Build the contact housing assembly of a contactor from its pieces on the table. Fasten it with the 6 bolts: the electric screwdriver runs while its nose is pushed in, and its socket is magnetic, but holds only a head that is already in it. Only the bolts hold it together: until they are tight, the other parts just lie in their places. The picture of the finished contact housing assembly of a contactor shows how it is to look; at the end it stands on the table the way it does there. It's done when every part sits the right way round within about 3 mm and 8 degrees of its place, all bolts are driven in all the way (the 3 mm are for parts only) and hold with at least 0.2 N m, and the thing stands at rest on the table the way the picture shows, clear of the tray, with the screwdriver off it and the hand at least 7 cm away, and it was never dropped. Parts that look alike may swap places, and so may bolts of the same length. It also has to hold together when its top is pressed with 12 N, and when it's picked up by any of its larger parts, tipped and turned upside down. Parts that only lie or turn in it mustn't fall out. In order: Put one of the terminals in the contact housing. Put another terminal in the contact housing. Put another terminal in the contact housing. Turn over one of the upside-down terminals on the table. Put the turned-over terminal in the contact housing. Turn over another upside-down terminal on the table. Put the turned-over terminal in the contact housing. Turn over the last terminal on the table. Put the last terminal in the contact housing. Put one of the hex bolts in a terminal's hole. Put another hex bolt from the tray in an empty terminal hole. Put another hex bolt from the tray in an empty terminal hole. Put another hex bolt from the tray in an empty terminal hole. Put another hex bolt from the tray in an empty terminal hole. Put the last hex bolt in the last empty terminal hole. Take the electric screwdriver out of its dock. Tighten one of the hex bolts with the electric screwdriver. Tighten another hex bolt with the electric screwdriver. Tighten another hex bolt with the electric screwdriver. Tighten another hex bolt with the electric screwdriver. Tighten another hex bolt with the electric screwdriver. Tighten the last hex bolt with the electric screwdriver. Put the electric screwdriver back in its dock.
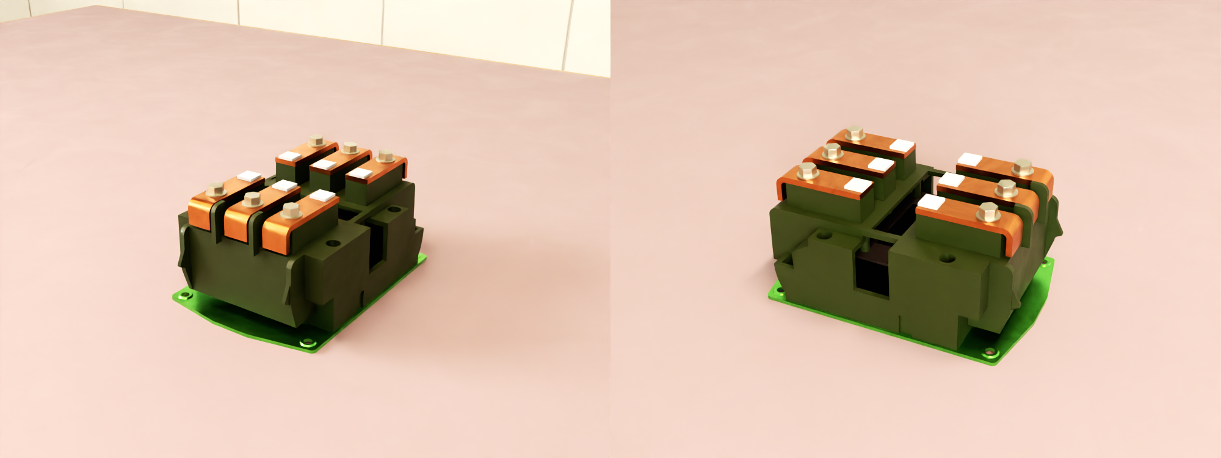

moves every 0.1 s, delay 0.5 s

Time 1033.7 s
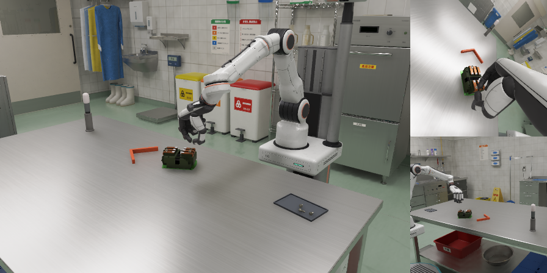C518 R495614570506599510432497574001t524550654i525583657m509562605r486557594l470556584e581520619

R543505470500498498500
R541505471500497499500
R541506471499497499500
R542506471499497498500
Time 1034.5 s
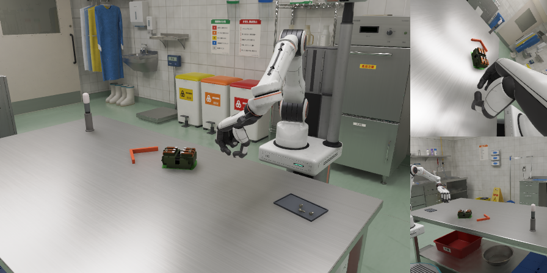C518 R530617546506599511427497568001t524550654i525583657m509562605r486557594l470556584e590521611

R541511472499497499500
R540513472499497498500
R539515472499498498500
R537518473499498499500
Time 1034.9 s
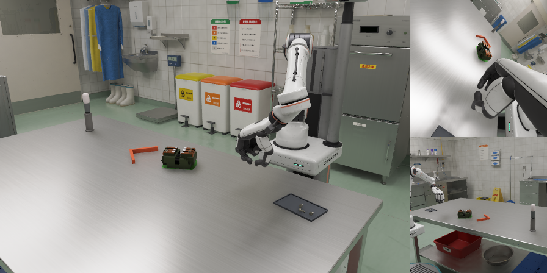C518 R548621533507599512425497566001t524550654i525583657m509562605r486557594l470556584e595525603

R533520476499497499500
R527519481
R519517486
R511515492499499499500
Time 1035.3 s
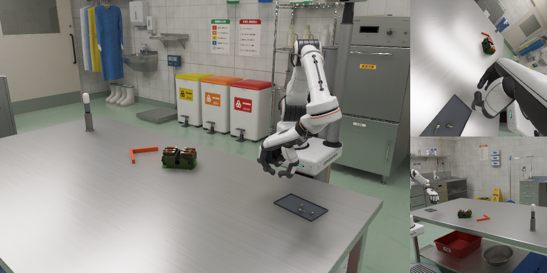C518 R568626519507599512421498562001t524550654i525583657m509562605r486557594l470556584e602533592

R505511497
R501507499
R500504501
hold
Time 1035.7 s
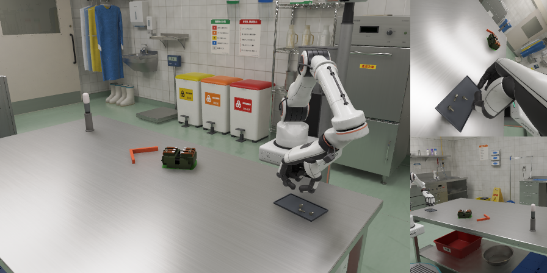C518 R582635510506599513420498560001t524550654i525583657m509562605r486557594l470556584e607541584

hold
hold
R499499501
hold
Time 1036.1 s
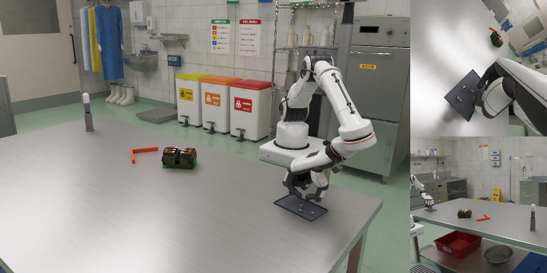C518 R584640508507599512419498559001t524550654i525583657m509562605r486557594l470556584e608542582

hold
hold
hold
hold
hold
hold
hold
hold
hold
hold
R500499501
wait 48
R499500499
R497501497
R495502494
R494503493
R495504494
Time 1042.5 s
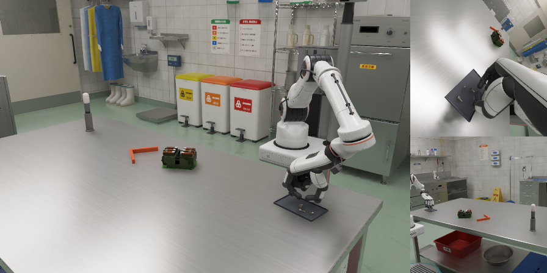C518 R584640508507599512419499559001t524550654i525583657m509562605r486557594l470556584e607542583

R497504495
R498502497
R499502499
R500502500
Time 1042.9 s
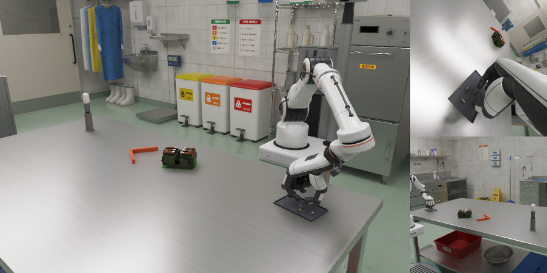C518 R582641505507599512419499559001t524550654i525583657m509562605r486557594l470556584e607545580

R502500500
R502499500
R502499500
R502499500
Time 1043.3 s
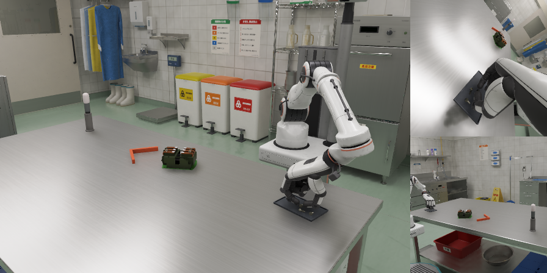C518 R581643503507599512419499559001t524550654i525583657m509562605r486557594l470556584e606547578

hold
R499499501
R498499502
R497500503
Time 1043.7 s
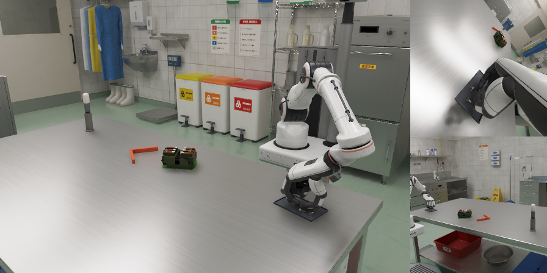C518 R582644503507599512419499559001t524550654i525583657m509562605r486557594l470556584e607548578

R497501504
R497501504
hold
hold
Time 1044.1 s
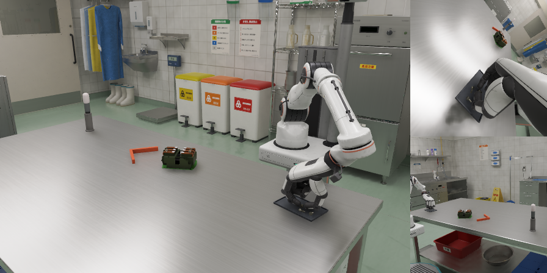C518 R582644503507599512419499559001t524550654i525583657m509562605r486557594l470556584e607548578

hold
hold
hold
hold
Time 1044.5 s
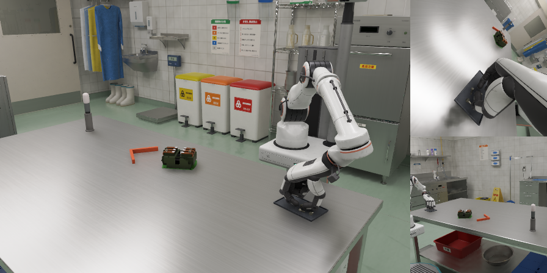C518 R581644504507599512419499559001t524550654i525583657m509562605r486557594l470556584e606547579

hold
Rt500504500i500497500
Rt500506500i501495500
Ri501495500
Rt500504500i501495500
Rt500499500i500498500
Rt500500499i500498498
Rt501503498i501496497m500500496r500501496l501501497
Rt501505497i501496497r500500496l501501496
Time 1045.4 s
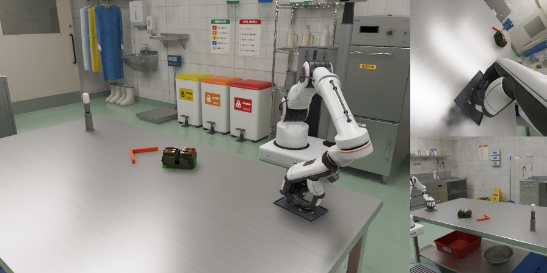C518 R581644504507599512419499559000t524554654i526580657m509561605r486557594l470556584e606547579

Ri501495498m500500495r500500496
Rm500500495r500500496l501501497
Rr500500496l500501497
Rm500500496r500501496l500501497
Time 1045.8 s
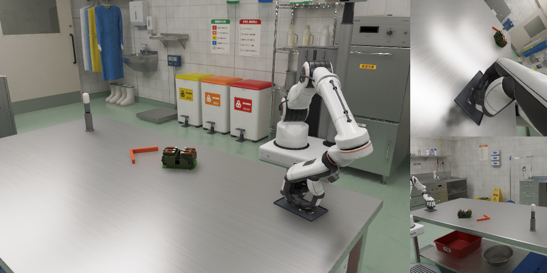C518 R581644504507599512419499559000t524554655i526578657m509561605r486557593l470556584e606547579

Rm500500496r500501496l500500497
Rt501505498m500500496r499501496l500501497
R500498501t501503499i500497498m500500496r499501496l500501497
R500496501499501499500m500501497r499502498
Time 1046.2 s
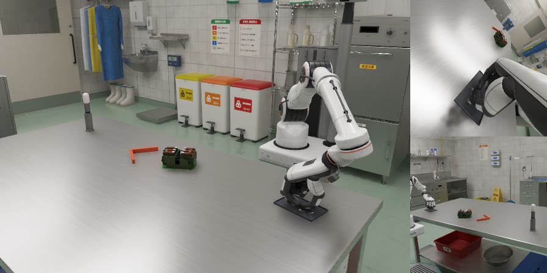C518 R581644504507599512419499559000t524554654i527578657m509562598r486557587l470557579e606547579

R499494501t501502499i500498499m500501500r500502500l500499500
R499492502499500500500t500502499i500499499m500501503r500501502l501499502
R500492502499500501500m500500505r500499503l501499503
R501491502498500502500t500501499m500500505r500499504l501499503
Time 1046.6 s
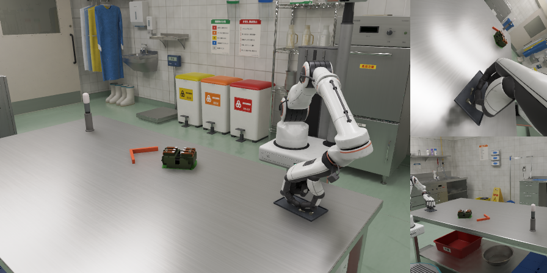C518 R581644504507599512419499559000t524554654i527578657m509562593r486558583l470558575e606547579

R500491501i500499500m500499504r500499504l500499503
R500491501499500501500m500500503l500499503
R500493501499500501500m500500503r500499502
R501494502498500501500r500499502l501500502
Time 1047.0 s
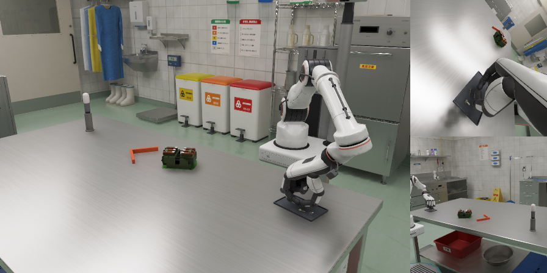C518 R581642504507599510420500560000t524554655i526578657m509563594r486559584l470558576e606546580

R500496502499500501500m499500502
R500497501
Rr500500501
Rm500500501l500500501
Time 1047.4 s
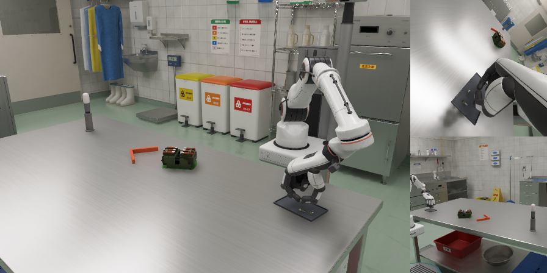C518 R581638503505600508420499560000t524554654i526578657m509562599r486558588l469556580e607544581

hold
Rm500500501
hold
hold
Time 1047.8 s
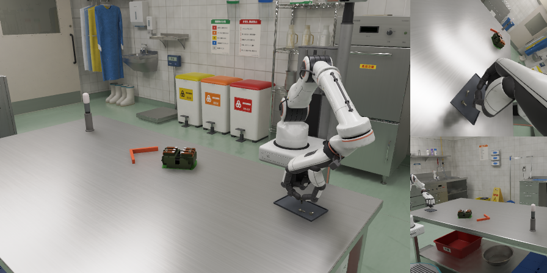C518 R581637503505600507420499560000t525554654i526578657m509562600r486557589l470556581e607543582

hold
hold
hold
hold
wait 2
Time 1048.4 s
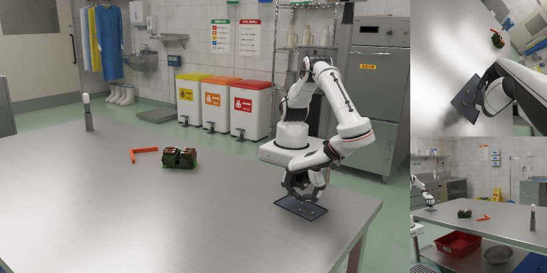C518 R581637503505600507420499560000t525554654i526578657m509561601r486557590l470556582e607543582

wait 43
R500496502i500498499
R499494502
R497491503
R494489506
R490485510499500500500t500501500
R483483515499501501500
R474481521499502501500
R467481527
R462482531499501501500
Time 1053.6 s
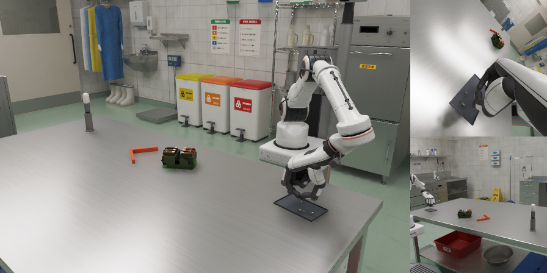C518 R580635504505600507420499560000t525554654i526578657m509561601r486557590l470556582e606541584

R462485532499502501500
R461487533500502501500
R460489533500502502500
R461490533499502502500
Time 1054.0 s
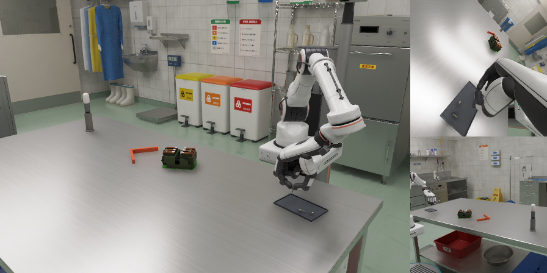C518 R571628511504600505421500561000t524554654i526578657m509561601r486557590l470556582e602532592

R460490534499502502500
R459491535
R459492534500502502500
R458493533499502502500
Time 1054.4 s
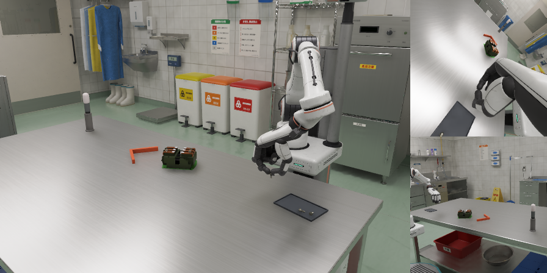C518 R556622523504600504422501562000t524554654i526578657m509561601r486557590l470556582e598526601

R459494533499502502500
R460495534500502502500
R459495534500502502500
R459495534499502502500
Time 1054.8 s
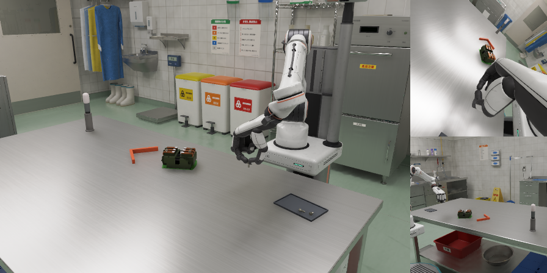C518 R539619537502600502423501564000t524554654i526578657m509561601r486557590l470556582e594520612

R459496534499502502500
R459498533500502502500
R459499533500502503500
R460500533499502503500
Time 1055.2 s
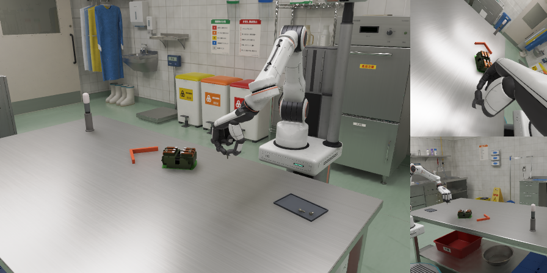C518 R520616551501600500425501566000t524554654i526578657m509561601r486557590l470556582e591517620

R460500534499502502500
R460501533499502502500
R458502533499502503500
R459504533499502503500
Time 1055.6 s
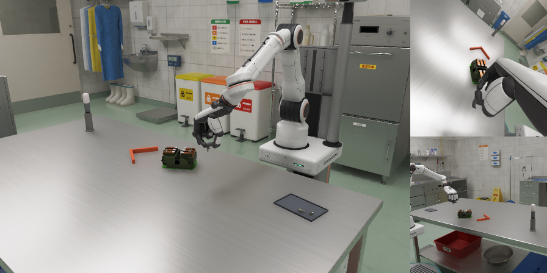C518 R500615566500600498427501568000t524554654i526578657m509561601r486557590l470556582e587516627

R461506532
R467508527500502502500
R474508521
R483508513500501502500
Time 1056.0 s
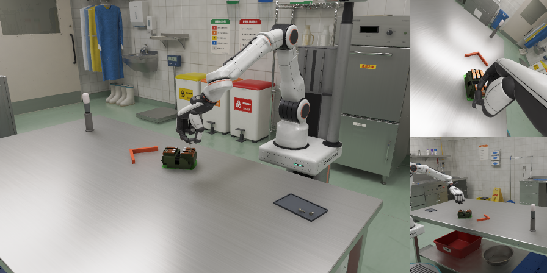C518 R482616580498600496429502570000t524554654i526578657m509561601r486557590l470556582e582516629

R490508508
R494507504
R498505502
R500502501
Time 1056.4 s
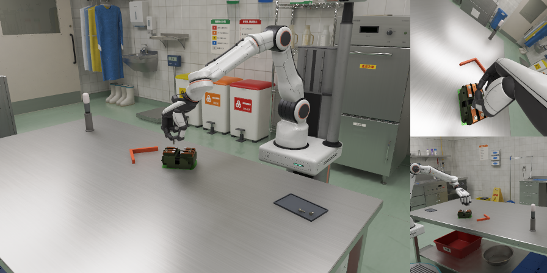C518 R466619593497600495431501572000t524554654i526578657m509561601r486558590l470556582e575518630

hold
hold
hold
hold
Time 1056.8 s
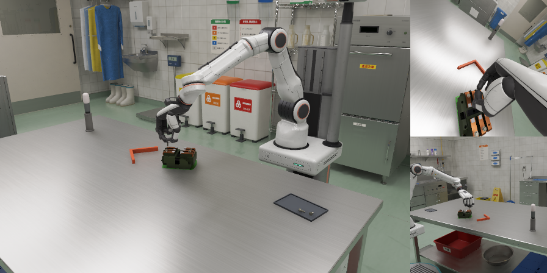C518 R462622596496600495431501572000t524554654i526578657m509561601r486558590l470556582e573519630

hold
hold
hold
hold
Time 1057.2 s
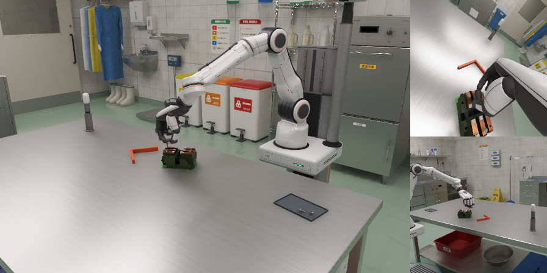C518 R462623596495600495431500572000t524554654i526578657m509561601r486557590l470556582e572520630

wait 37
R501499501499501500500
R501499500500505500500
R501499500501510499500
R501500500501516497500
R500500500501520497500
R500501500501521497500
R501501500501523497500
R501501501501524498500
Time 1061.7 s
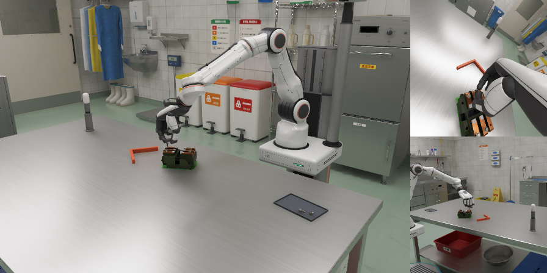C518 R462623596495600495437500577000t524554654i526578657m509561601r486558590l470556582e571521628

R501501500500523498500
R501501500500523499500
R501500501500524499500
R501500501500524499500
